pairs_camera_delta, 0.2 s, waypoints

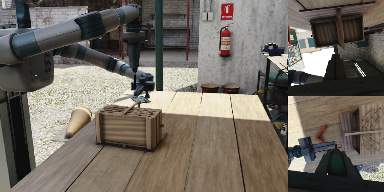R -48 -154 1480, 2 96 26, -55 23 -80, 32. L -40 -12 1532, -24 33 -92, 97 5 -23, 2. Base. Camera 1329, -2 -96 -26

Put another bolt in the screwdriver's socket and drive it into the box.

R: position x=+1 y=+2 z=+3 rotation rx=+0.3 ry=+0.0 rz=-0.2 grip=-10 | L: position x=+0 y=+1 z=-1 rotation rx=+0.1 ry=+0.0 rz=+0.0 grip=-1 | base forward=+0 left=+0 turn_left=+0.0
